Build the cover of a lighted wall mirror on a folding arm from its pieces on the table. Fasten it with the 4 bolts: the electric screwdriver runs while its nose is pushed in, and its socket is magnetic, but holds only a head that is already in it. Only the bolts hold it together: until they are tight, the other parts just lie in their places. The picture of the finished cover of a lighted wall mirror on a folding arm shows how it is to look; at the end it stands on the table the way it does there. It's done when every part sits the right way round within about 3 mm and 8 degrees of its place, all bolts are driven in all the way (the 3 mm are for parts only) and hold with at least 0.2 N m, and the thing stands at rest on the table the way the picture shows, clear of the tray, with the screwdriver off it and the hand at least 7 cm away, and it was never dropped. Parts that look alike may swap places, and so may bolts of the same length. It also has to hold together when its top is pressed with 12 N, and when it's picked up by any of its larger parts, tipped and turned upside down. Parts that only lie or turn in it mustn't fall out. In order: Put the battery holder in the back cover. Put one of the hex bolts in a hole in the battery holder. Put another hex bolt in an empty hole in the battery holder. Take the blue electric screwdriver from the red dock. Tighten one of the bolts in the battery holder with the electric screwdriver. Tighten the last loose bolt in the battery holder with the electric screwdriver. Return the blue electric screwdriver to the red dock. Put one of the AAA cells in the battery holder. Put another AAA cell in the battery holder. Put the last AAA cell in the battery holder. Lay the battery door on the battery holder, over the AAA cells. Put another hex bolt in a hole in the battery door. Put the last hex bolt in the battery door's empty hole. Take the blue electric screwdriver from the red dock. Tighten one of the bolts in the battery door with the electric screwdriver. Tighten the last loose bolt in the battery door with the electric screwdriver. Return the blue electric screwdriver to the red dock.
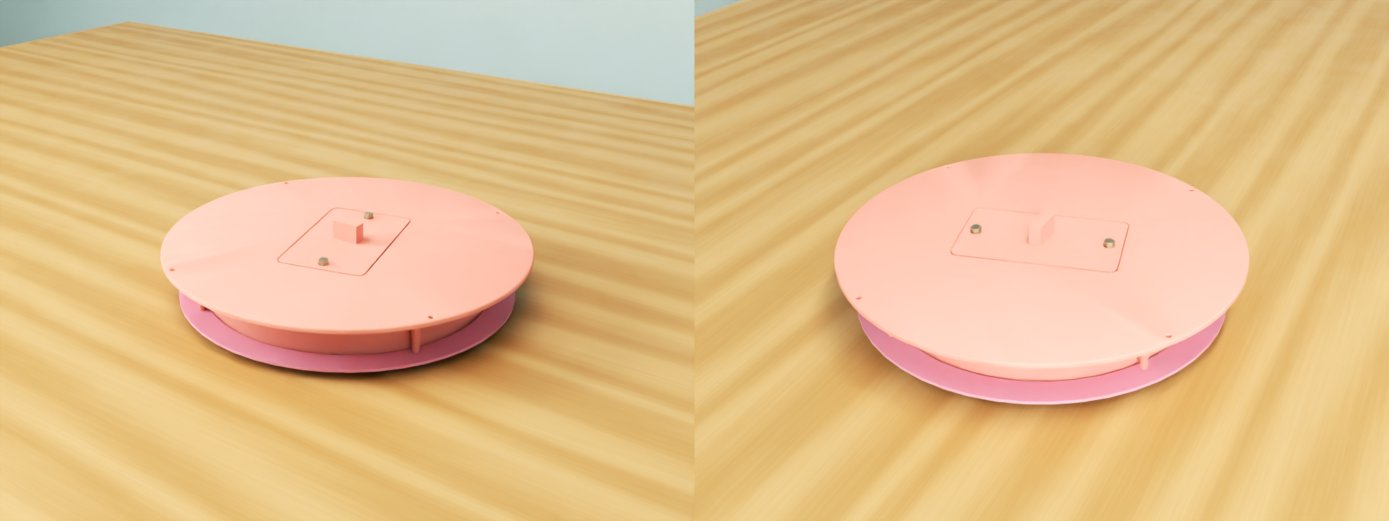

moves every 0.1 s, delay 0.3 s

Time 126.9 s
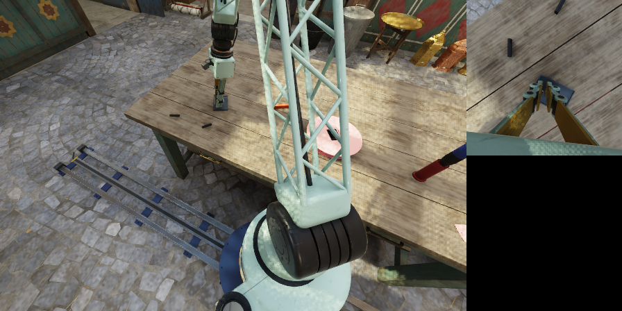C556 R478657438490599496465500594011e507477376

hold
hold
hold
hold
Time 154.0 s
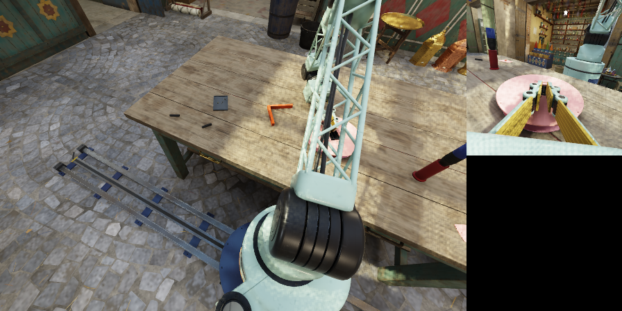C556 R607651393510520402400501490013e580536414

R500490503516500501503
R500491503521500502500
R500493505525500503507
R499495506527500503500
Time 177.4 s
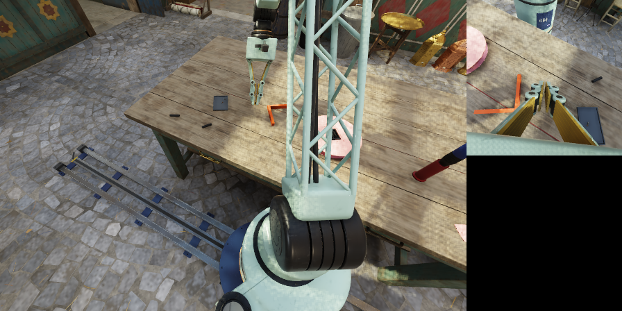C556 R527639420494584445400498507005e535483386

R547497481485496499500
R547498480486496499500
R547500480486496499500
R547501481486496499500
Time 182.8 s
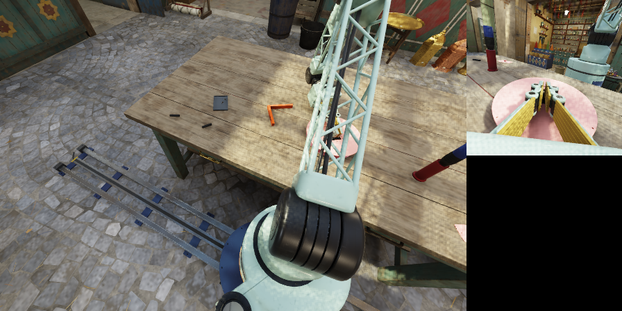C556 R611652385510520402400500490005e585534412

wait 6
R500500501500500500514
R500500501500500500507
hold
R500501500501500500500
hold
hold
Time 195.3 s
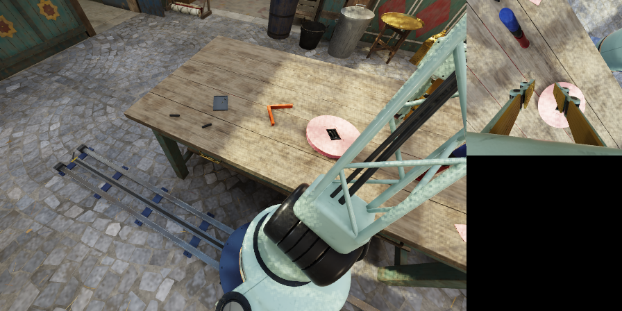C556 R649611363501600493406498465059e584446311

R542489469502494499500
R542492470501493500500
R539494472501493500505
R535497474501494500500
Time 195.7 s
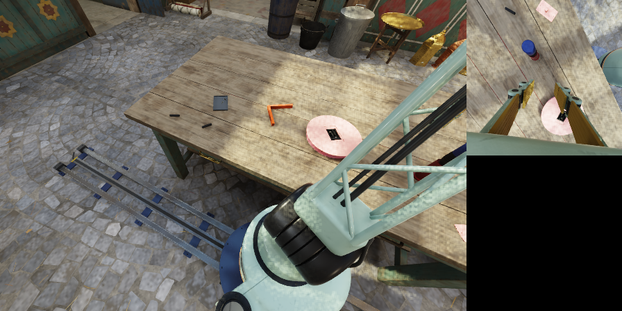C556 R665605351499600497410498456059e590446303

R528498478500496499500
R520499485500497499497
R512499490
R507500494
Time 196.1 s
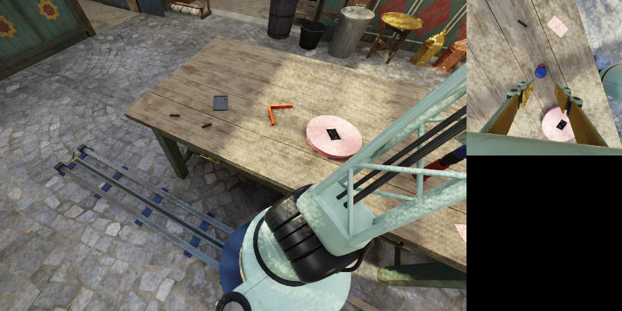C556 R681603340497600501415498448064e597448298

hold
hold
hold
hold
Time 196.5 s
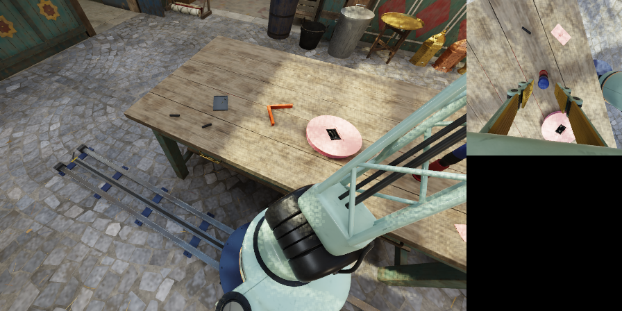C556 R686602336498600501416499446062e599449297

hold
hold
hold
hold
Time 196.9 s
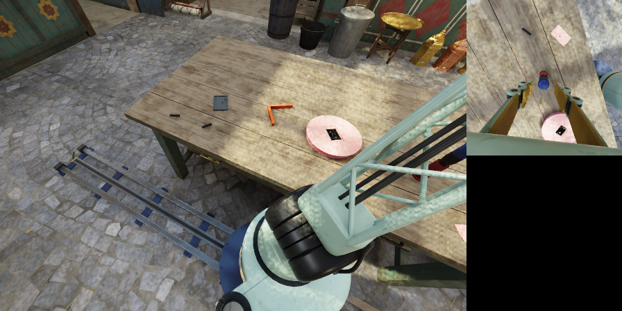C556 R686602336498600500416499446062e599449297

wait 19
R500503501
R500507501500499500500
R500513502
R500518502
R500523502
R500526501
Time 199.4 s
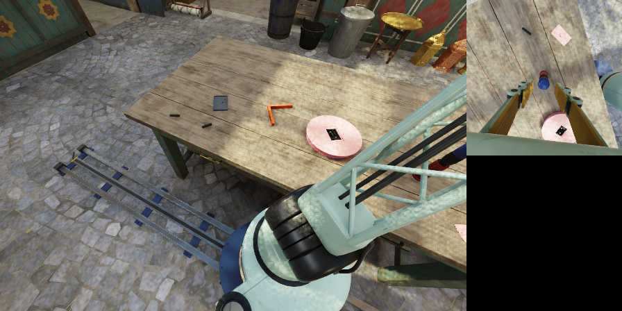C556 R686604336498600500416499446062e600450298

R500528501
R500527500
R500523500
R499518499500500499491
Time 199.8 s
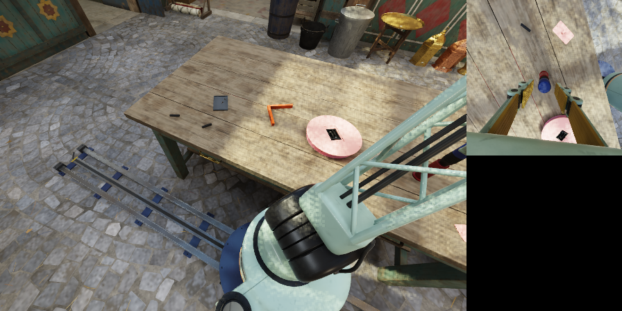C556 R686616337498600500416498446062e606453301

R499511500
R500505500
R500502500
hold
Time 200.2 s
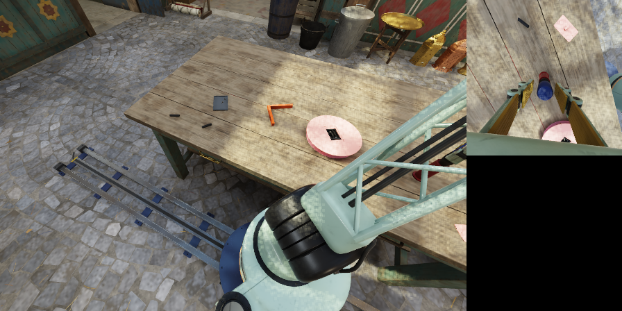C556 R685623337498600500416498446062e610455303

R500500500500500500462
hold
hold
hold
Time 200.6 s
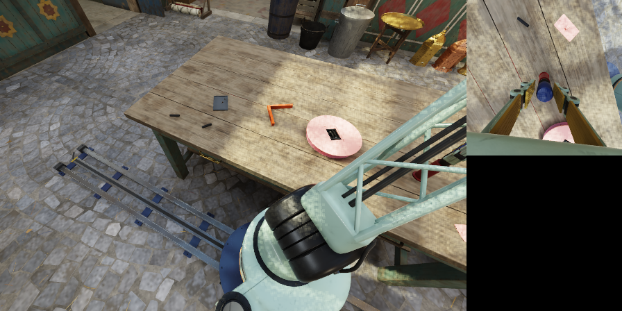C556 R685624337499600500416499446048e610456303

R500500500500500500490
R500500500500500500490
R500500500500500500490
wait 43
R500497500
R500493499
R500484499
R500476500
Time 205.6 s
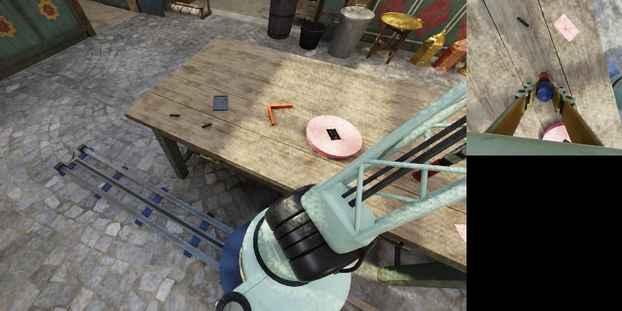C556 R685624337498600500416499446037e610456303

R500467501
R500461501
R498459501
R497460503500501501500
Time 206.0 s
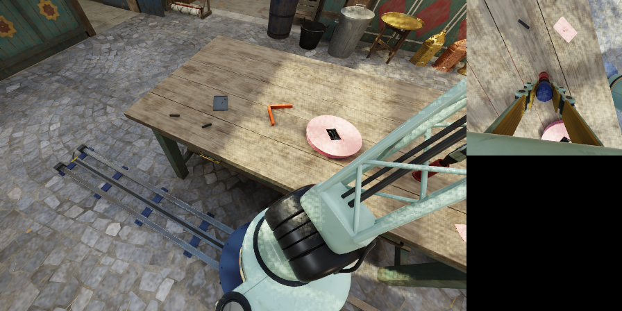C556 R685617337499600500416499446037e605452301

R492466508499502501500
R486472513499503502500
R478480520498504503500
R471486525499505503500
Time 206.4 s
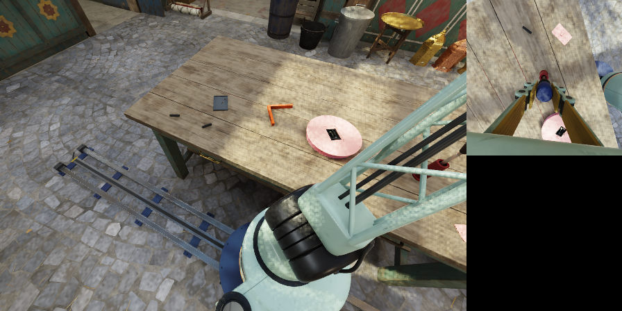C556 R684599338498600500415499447037e596448298

R466495530499506504500
R463499531499507505500
R463503533499507505500
R462504532499507505500
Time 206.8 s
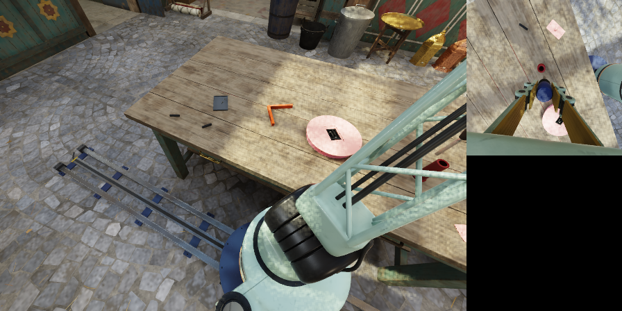C556 R674593346496600498412495452037e589446300

R463506532500507505500
R463507532500507506500
R464509533500507506500
R465512534500507506500
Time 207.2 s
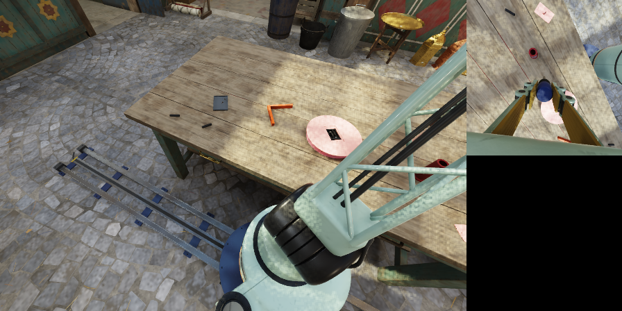C556 R659594359491599495408490462037e586446307

R465515534500507506500
R465517533500507505500
R464517532501507505500
R464517531501508505500
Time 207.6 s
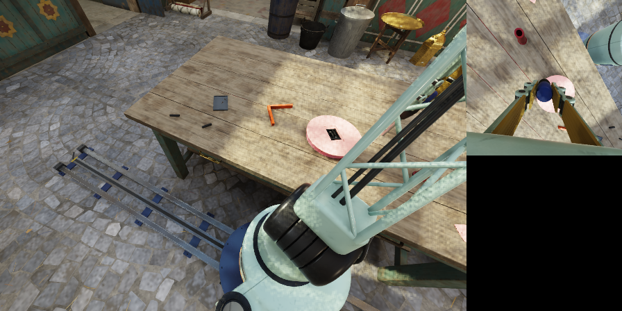C556 R644599373485599494406484471037e585448315

R466519529501508506500
R468519527501507506500
R474517523501506505500
R479514520501505504500
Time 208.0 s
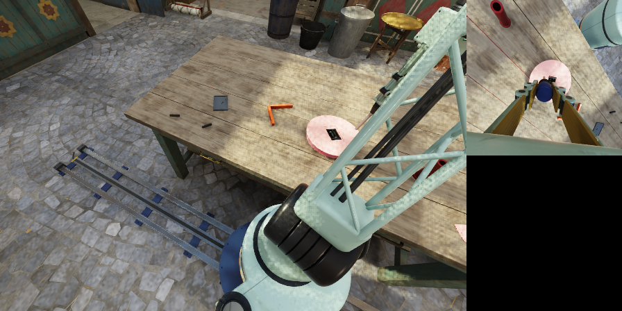C556 R629606386479598495404478481037e585451324

R485510514
R489507509501502502500
hold
hold
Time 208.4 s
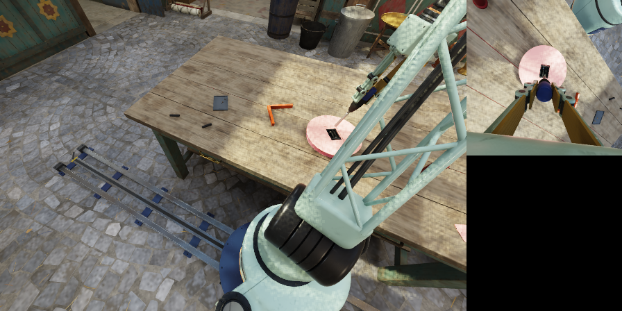C556 R619613395473596496404473489037e585454330

hold
hold
hold
hold
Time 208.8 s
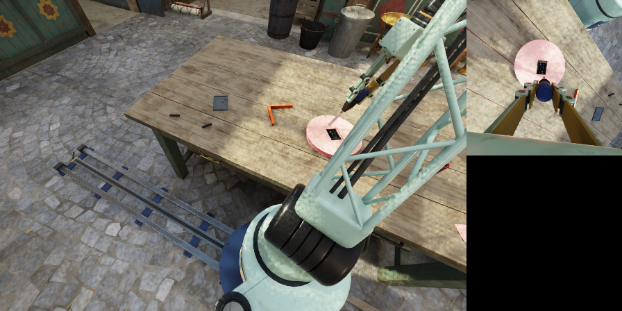C556 R617614396472596497405472490037e586454331

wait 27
R501499498
R502500494
R504501490
R506502486
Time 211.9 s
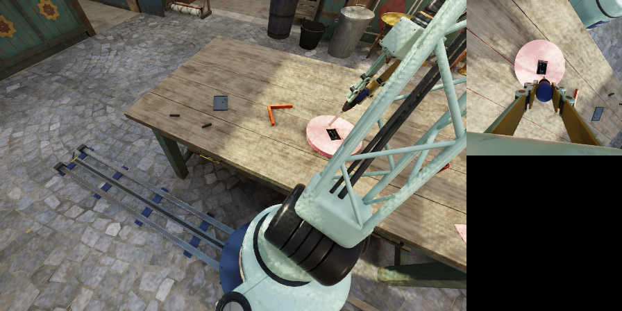C556 R617614396472596497405472490037e586454331

R506504488
R503507493
R501508498
R500508500
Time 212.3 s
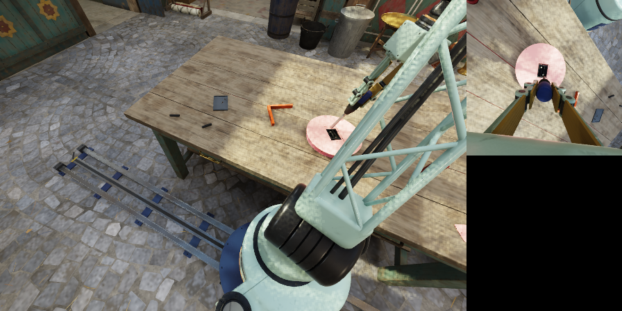C556 R619615392472596498405471490037e587453329

R500506500
R499504500
R499502500
R498502500
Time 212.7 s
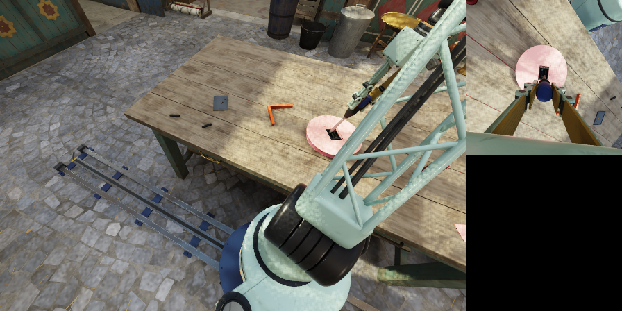C556 R619619391472596497405471490037e588455330

R498502500
R497502500
R497502500
R497500499
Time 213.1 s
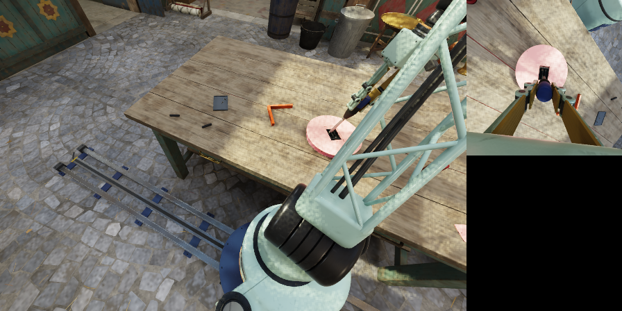C556 R619619391472596497405472490037e588455331

R495499499500500498500
R491499499501500495500
R487498499501500492500
R484498499500500490500
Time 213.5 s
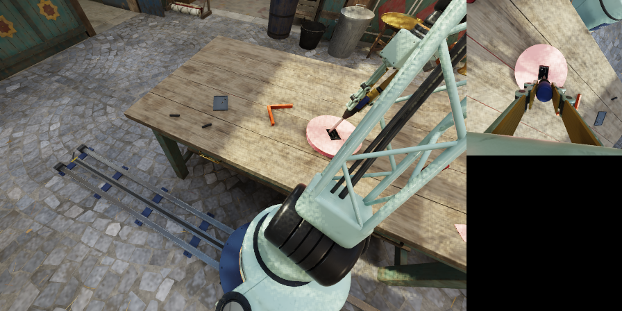C556 R617619391473596498404473490037e587454330

R483498498500500489500
R483499498501500488500
R485499499501500491500
R491498500500500495500
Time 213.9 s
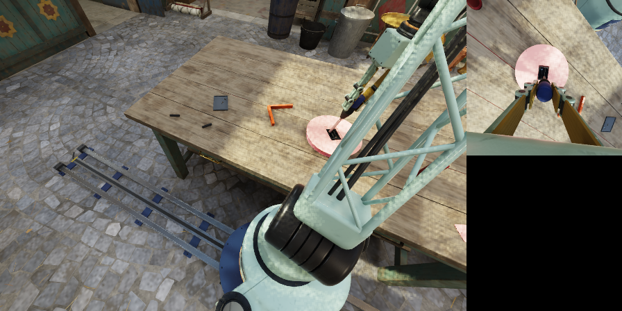C556 R612619390488599499401488490037e575449326

R497499500500500499500
hold
hold
hold
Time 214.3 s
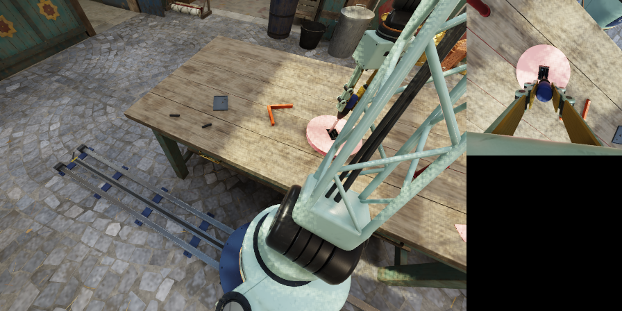C556 R608618390499600500401499489037e568446323

hold
hold
hold
hold
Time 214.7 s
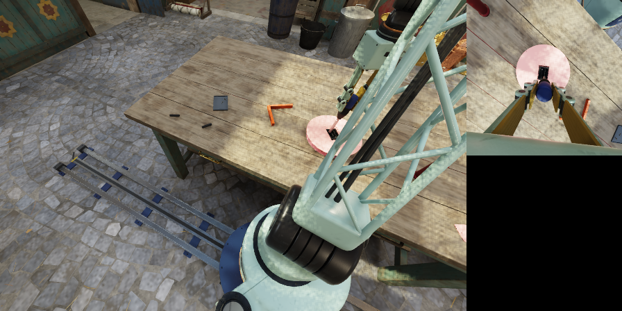C556 R608618390499600500401499490037e568446323

hold
R500500500
R499501500
R499502500
R499504500
R500506500
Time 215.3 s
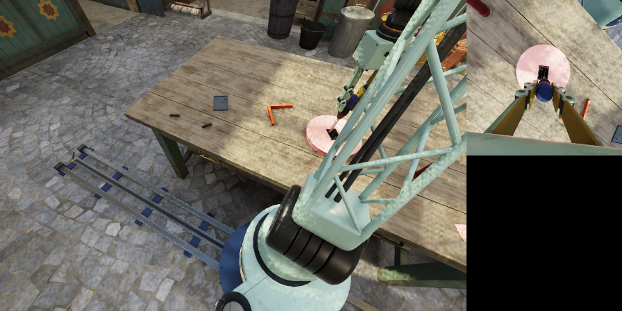C556 R608619390499600500401499489037e568446323

R500506500
R500505500
R499505500
hold
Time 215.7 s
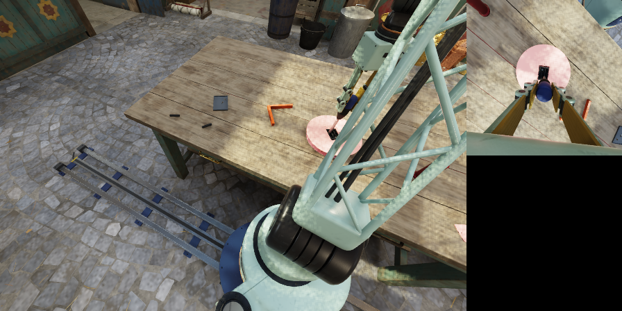C556 R608619390499600500401499489037e569446324

R499505500
hold
R500506500
hold
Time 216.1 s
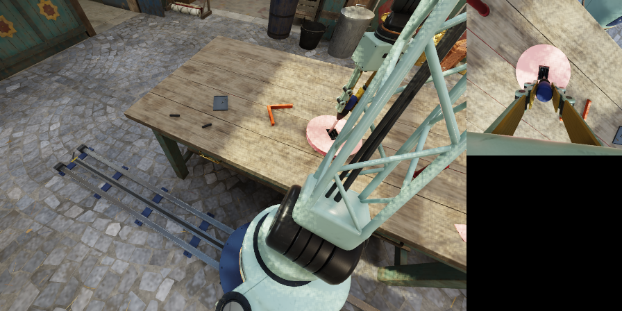C556 R608620390499600500401499489037e569447324

hold
hold
R499506499
hold
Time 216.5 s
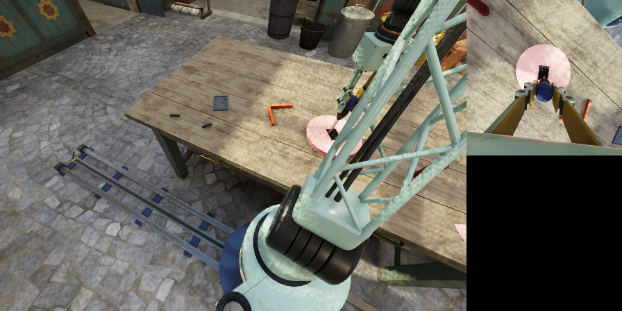C556 R608620390499600500401499489037e569447324

R499507500
hold
R500507500
hold
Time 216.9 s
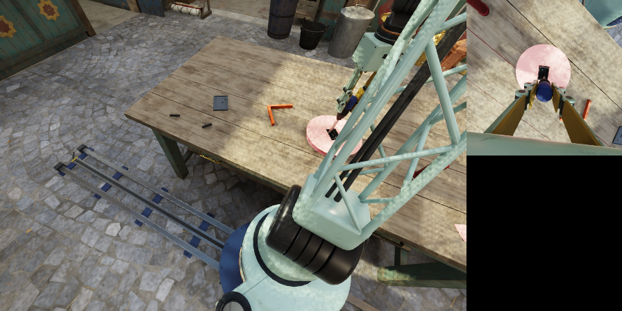C556 R608620390499600501401499489037e569447324

R499507500
hold
R499507500
hold
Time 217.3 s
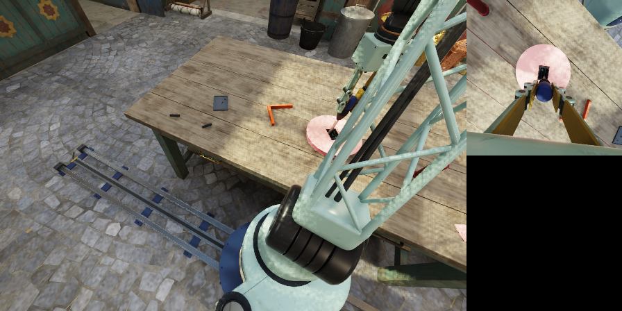C556 R608620390499600500401499490037e569447324

hold
hold
hold
hold
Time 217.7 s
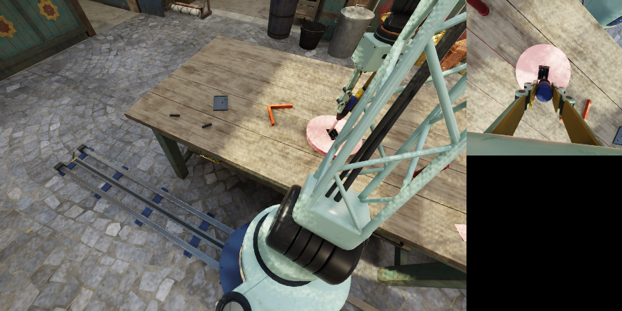C556 R608620390499600500401499489037e569447324

hold
hold
hold
hold
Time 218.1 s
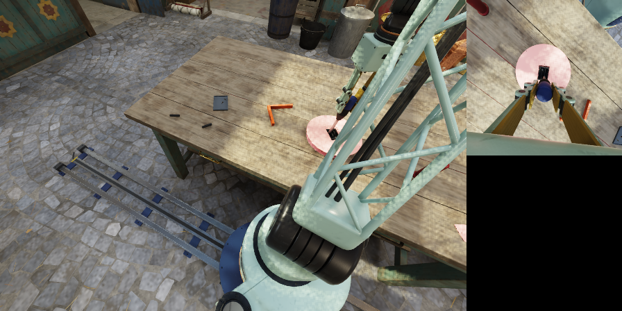C556 R608620390499600500401499489037e569447325

hold
hold
hold
hold
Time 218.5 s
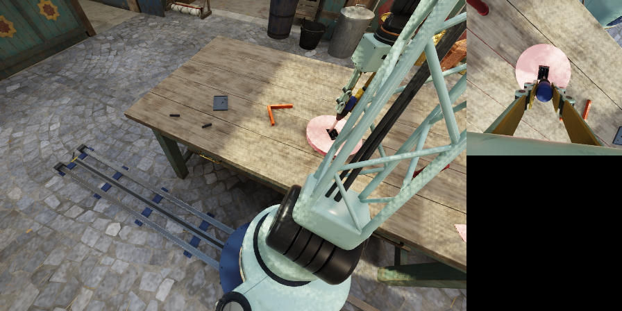C556 R608621390499600500401499489037e569447325

hold
hold
hold
hold
